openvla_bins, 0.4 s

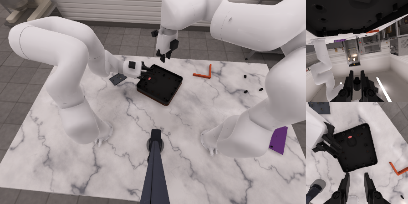R 68 -248 685, 0 44 90, 76 -58 29, 32. L -26 -187 775, 99 13 8, 11 -95 28, 15. Camera 787, 0 -44 -90

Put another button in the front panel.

115 137 144 128 128 128 92 164 118 128 97 144 119 1
